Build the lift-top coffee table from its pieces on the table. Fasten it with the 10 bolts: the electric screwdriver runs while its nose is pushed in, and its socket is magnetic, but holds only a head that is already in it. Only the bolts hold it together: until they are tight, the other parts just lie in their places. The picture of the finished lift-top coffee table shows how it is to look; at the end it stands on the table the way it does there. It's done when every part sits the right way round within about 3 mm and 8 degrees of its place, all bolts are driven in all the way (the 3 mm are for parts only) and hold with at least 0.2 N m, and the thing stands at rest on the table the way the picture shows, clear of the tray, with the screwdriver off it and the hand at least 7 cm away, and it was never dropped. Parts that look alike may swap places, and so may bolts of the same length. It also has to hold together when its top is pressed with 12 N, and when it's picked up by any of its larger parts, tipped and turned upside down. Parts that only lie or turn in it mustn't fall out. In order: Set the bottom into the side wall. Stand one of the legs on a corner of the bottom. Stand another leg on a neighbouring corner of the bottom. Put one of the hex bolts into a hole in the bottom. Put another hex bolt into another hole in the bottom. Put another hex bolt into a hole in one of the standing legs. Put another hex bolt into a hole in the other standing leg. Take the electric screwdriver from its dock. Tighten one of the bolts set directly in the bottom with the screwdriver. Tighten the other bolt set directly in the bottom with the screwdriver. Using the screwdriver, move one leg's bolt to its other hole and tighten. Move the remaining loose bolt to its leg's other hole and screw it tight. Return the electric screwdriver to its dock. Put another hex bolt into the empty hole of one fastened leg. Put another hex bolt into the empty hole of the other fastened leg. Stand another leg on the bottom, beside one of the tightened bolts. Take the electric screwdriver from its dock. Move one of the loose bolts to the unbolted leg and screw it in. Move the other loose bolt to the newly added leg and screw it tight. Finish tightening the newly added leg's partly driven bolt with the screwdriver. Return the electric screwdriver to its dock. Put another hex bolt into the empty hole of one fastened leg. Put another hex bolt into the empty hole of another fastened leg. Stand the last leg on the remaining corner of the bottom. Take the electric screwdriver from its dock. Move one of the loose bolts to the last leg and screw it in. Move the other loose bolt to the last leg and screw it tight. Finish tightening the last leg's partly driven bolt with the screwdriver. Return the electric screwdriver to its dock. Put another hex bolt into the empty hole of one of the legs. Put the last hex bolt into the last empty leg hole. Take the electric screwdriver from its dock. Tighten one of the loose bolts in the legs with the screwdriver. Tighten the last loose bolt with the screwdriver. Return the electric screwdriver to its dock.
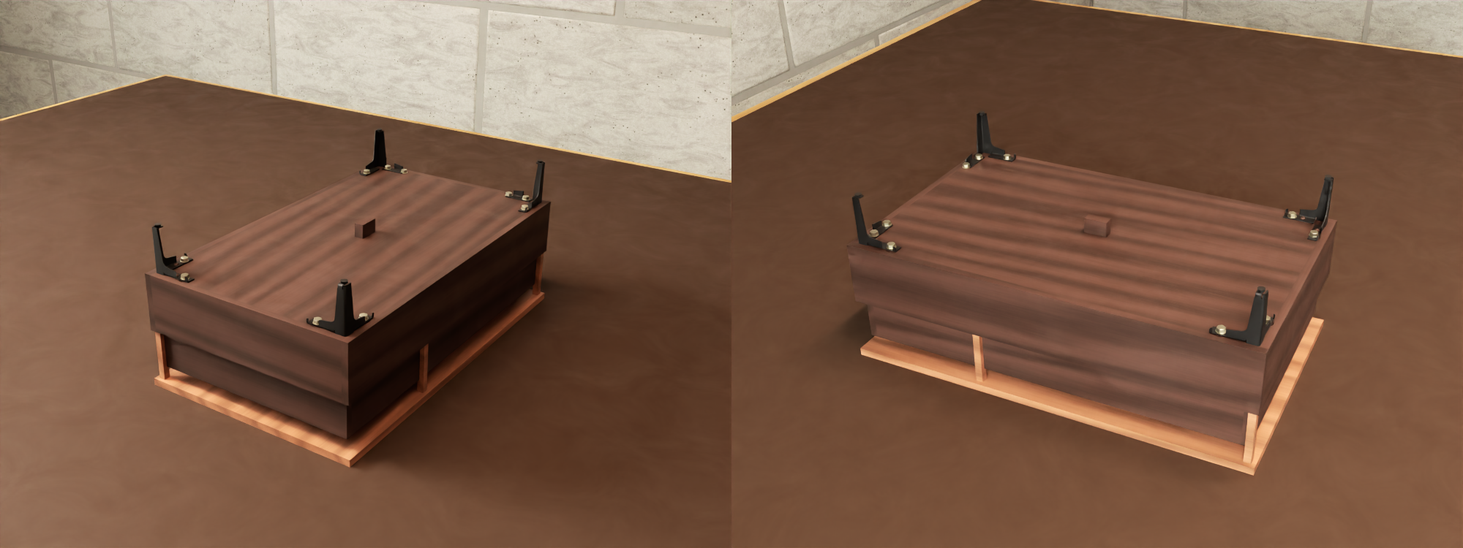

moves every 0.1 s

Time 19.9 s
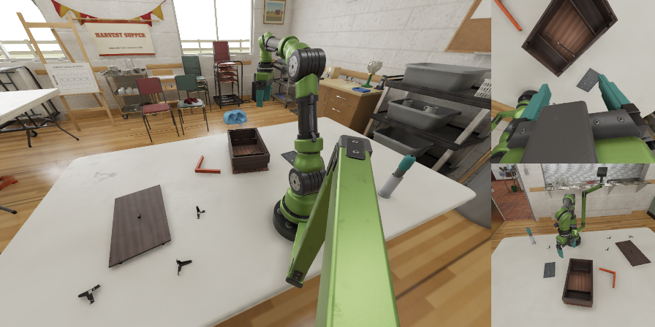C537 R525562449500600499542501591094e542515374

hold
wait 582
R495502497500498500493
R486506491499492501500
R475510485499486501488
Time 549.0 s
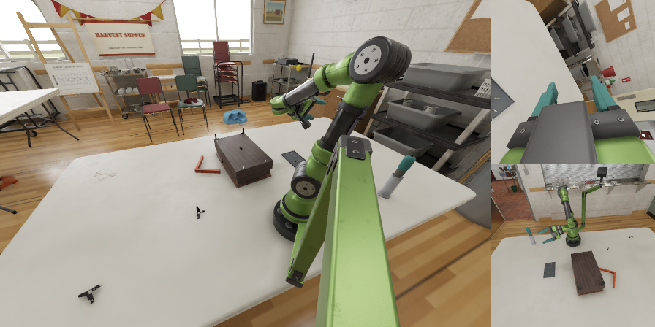C537 R585563429584527548540411480066e567511342

R548501476513518519500
R547502474513518519500
R547503473513519519504
R546505473513519519500e528518474
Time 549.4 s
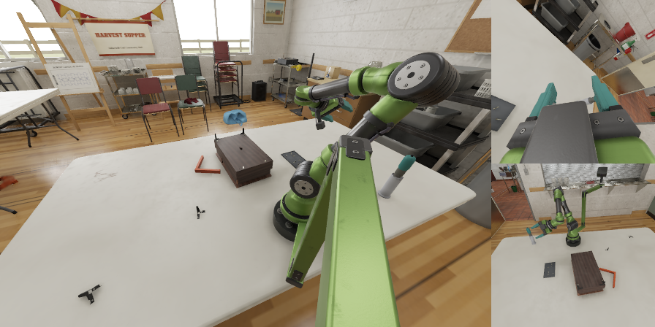C537 R606564417584544531554431451070e582517331

R544507472512519518500
R542508470512520518500
R541510469512520519500e519521475
R540511470511520519500
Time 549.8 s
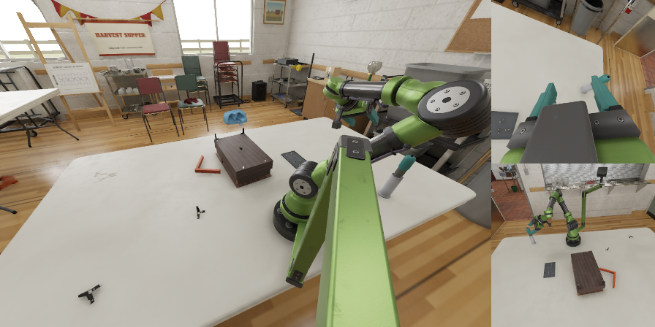C537 R624568404576563517551458425070e592525319

R538514470511520518500e515521480
R537516469510521518500
R536519469509521518500
R534522470509521518500e512520486
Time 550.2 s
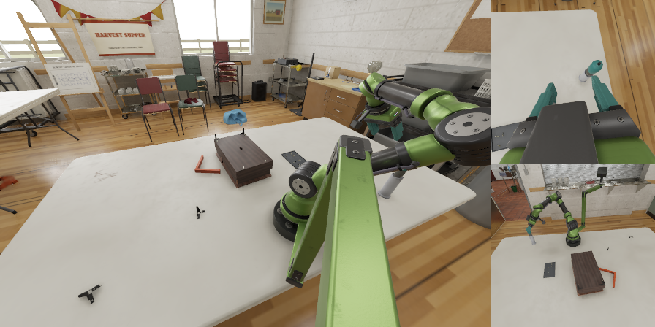C537 R640576391560580507533483407070e597534311

R532523471508520517500
R529523472507518516500
R525520476506516513500e510517492
R520516481504513511500
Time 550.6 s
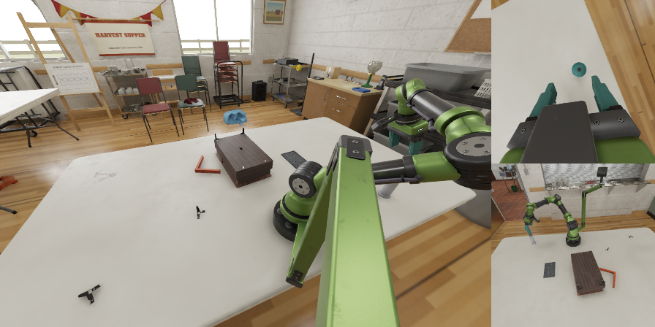C537 R650584381543590503512497401070e602542306

R513511487503508507500
hold
R501501499500501500500
hold
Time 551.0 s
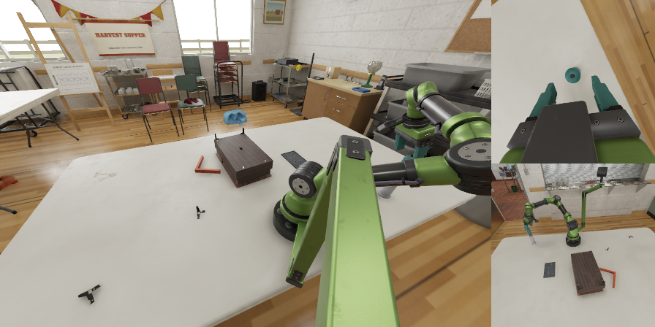C537 R654587377538593502504500400070e603544305

hold
hold
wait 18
R500501500
R503507500
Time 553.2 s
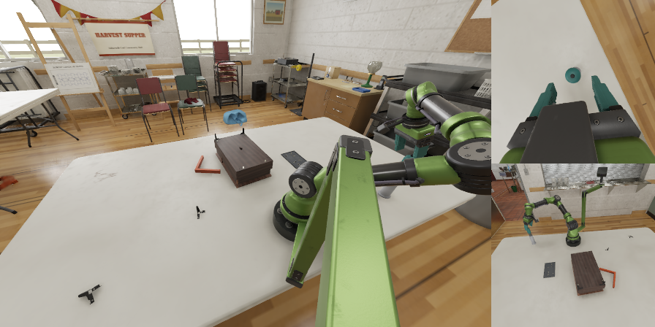C537 R654588377538593502504500400070e603544305

R507514500
R509520500
R509523500
R509524500
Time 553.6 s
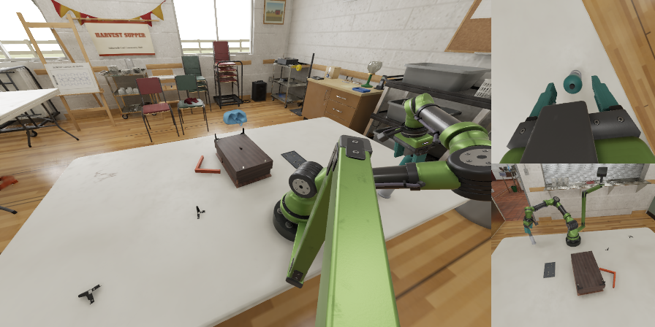C537 R658596377538593502504500400070e606548305

R510524500
R508521500
R506516500
R504508500
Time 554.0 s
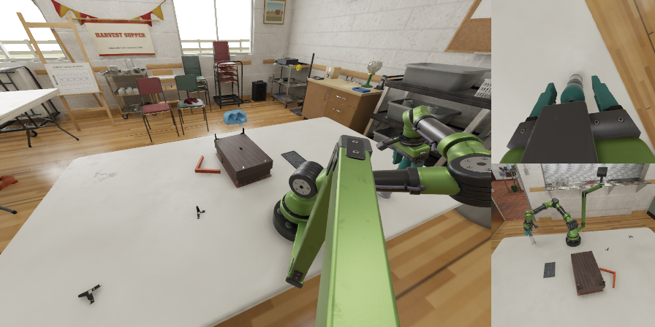C537 R661604377538593502504500400070e608552305

R501503500500500500460
R500500500500500500460
R500500500500500500460
hold
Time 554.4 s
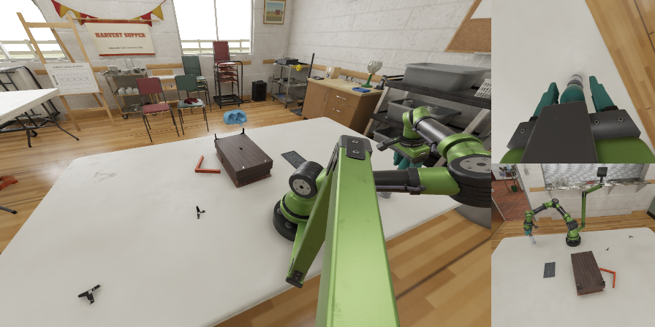C537 R661605377538593502504500400054e609552305

R500500500500500500460
R500500500500500500460
R500500500500500500490
R500500500500500500490
R500500500500500500490
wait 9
Re470443520
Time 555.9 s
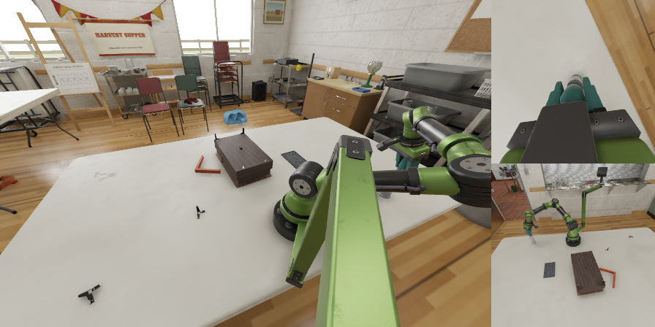C537 R661605377538593502504500400039e609552305

hold
hold
hold
hold
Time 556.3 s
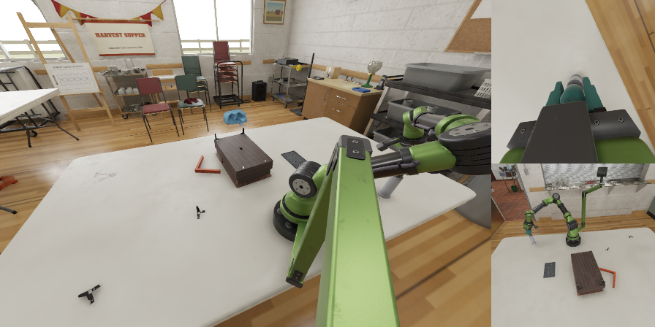C537 R661605377538593502504500400039e601538310

hold
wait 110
R500497500
R500487500
R500476500
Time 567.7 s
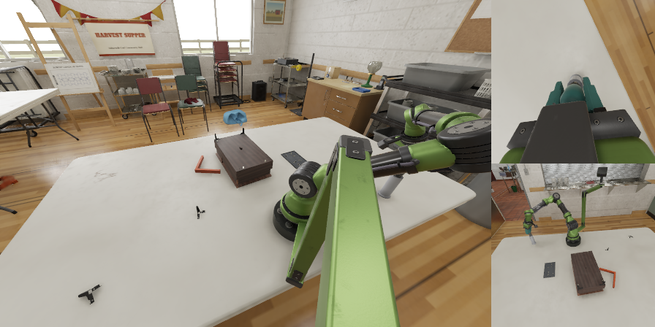C537 R661603377538593502504500400039e600537311

R500470500
R499469501
R499468501
R500467500e491491503
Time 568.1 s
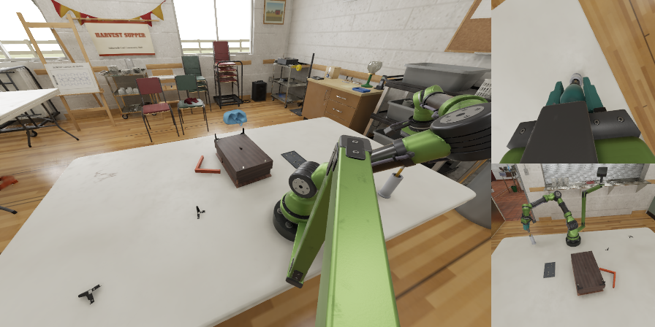C537 R661588377538593502504500400039e596532312

R499466499
R496466500
R488469505502499498500
R479474511504499497500
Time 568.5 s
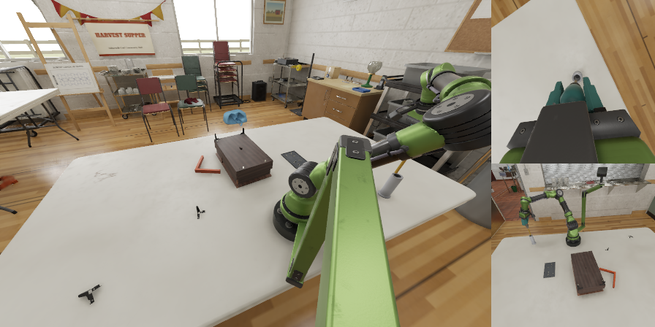C537 R658576378539592503505501400039e591528313

R469478519506499496500e486495492
R462479524508498495500
R459481525509497495500
R458482525509497495500
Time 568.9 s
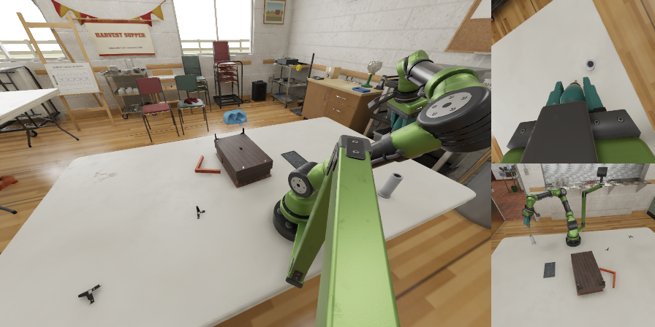C537 R641566389546587516509513401039e585526310

R456484524508496496500e494501493
R455486523507496496500
R454487521506495497500
R452489519506495497500e497500498
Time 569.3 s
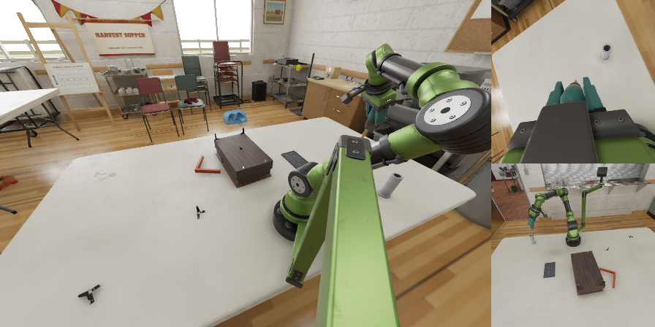C537 R624560397549583526515521404039e581525307

R450490517505495497500
R449491516504494498500
R449493514503494498500e500497506
R449495513502494498500
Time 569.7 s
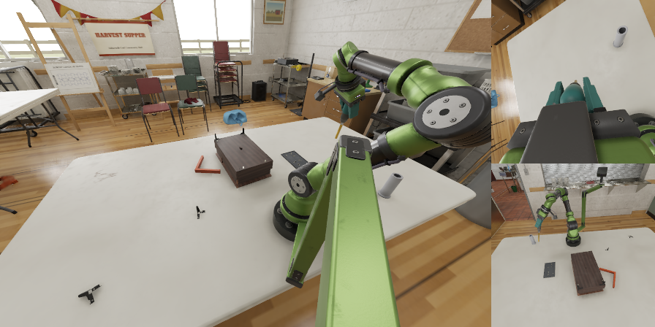C537 R599557405550579536525527407039e581524308

R449496511502493499500
R449497509501493500500
R449499506500493500500
R449501505499493500500e498492516
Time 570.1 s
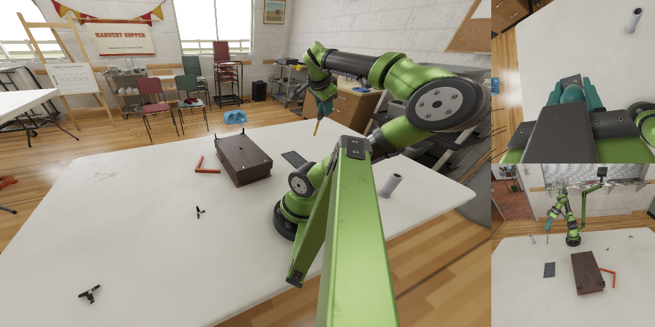C537 R577556408547578542535527410039e579521313

R448502503498493500500
R446502502497493500500
R446503501496493501500
R446505499495494501500
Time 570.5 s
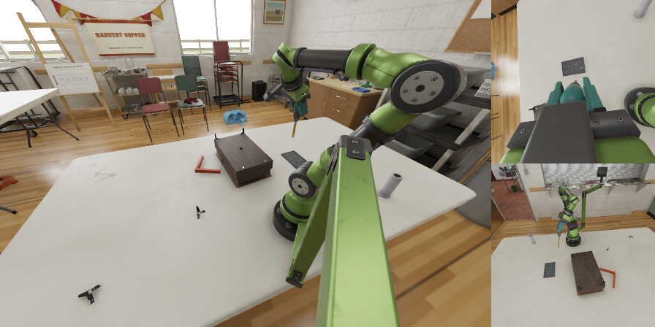C537 R554558409543580542543523413039e575517321

R446506496495494501500
R446508493494493502500
R448511492493494502500
R449513491492495502500
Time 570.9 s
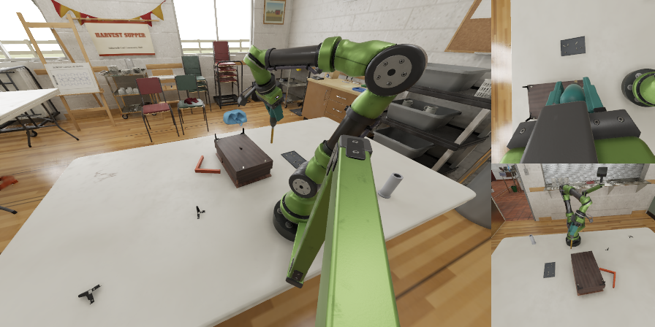C537 R531562406538584538550515415039e567512331

R450515490491495502500
R452517489490495502500
R455519489490495502500
R458519489491496503500
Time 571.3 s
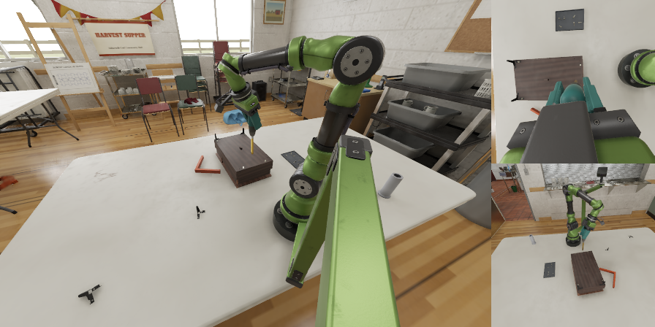C537 R511570402533590528556504417039e556509340

R466516491492497502500
R475512493494498501500
R487506497
R496502499499499501500
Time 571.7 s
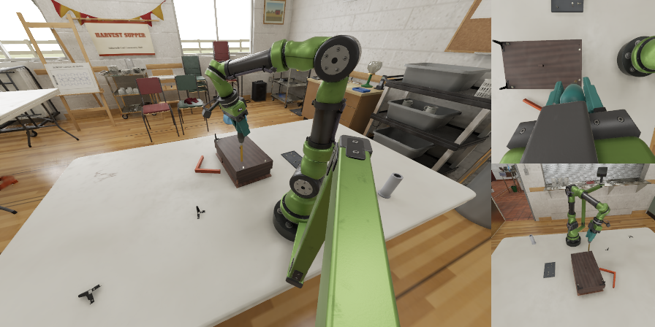C537 R502574399531592522558500419039e548509345

hold
hold
hold
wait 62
R502502497
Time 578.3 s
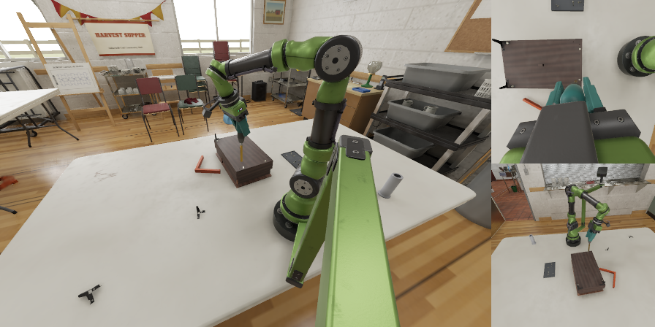C537 R502574399531593522558500419039e549509345

R505506493
R505509493
R503509495
R502506498
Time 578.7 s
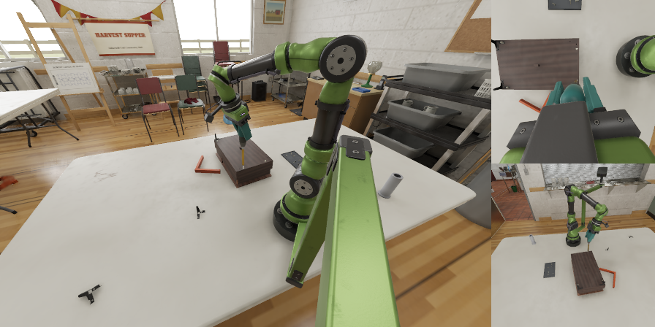C537 R504578397531593522558500419039e550509344

hold
R500500500
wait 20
R500500500
R500502500
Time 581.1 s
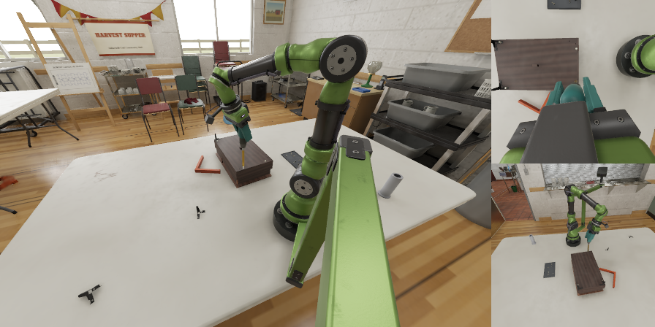C537 R504579396531593522558500419039e551509344

R500504500
R500505500
R500504500
R500505500
